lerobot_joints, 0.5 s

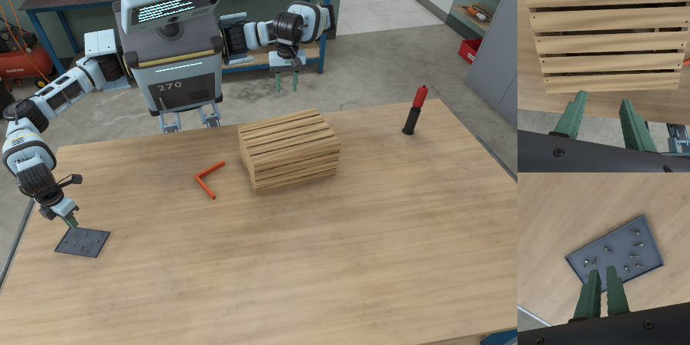R joints 110 57 -80 76 84 -90 -119, 577 -446 83, -1 0 -100, 68 73 0, 9. L joints 152 63 -94 111 112 -106 36, 432 324 307, 0 0 -100, -26 -96 0, 42. Torso joints 356. Base. Camera 1342 -26 931, -66 17 -73, 30 95 -4
{"right_j1.pos": 110.1, "right_j2.pos": 57.0, "right_j3.pos": -79.8, "right_j4.pos": 75.9, "right_j5.pos": 84.0, "right_j6.pos": -89.9, "right_j7.pos": -118.8, "right_grip.pos": 8, "left_j1.pos": 151.8, "left_j2.pos": 62.7, "left_j3.pos": -94.4, "left_j4.pos": 111.1, "left_j5.pos": 112.3, "left_j6.pos": -106.3, "left_j7.pos": 35.6, "left_grip.pos": 38, "t1.pos": 356.2, "forward.pos": 0.0, "left.pos": 0.0, "turn_left.pos": 0.0}

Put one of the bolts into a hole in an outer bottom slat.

{"right_j1.pos": 109.2, "right_j2.pos": 58.5, "right_j3.pos": -81.8, "right_j4.pos": 77.4, "right_j5.pos": 84.4, "right_j6.pos": -86.9, "right_j7.pos": -88.8, "right_grip.pos": 9, "left_j1.pos": 154.3, "left_j2.pos": 62.5, "left_j3.pos": -96.7, "left_j4.pos": 110.8, "left_j5.pos": 113.0, "left_j6.pos": -105.8, "left_j7.pos": 35.3, "left_grip.pos": 38, "t1.pos": 352.8, "forward.pos": 0.0, "left.pos": 0.0, "turn_left.pos": 0.0}
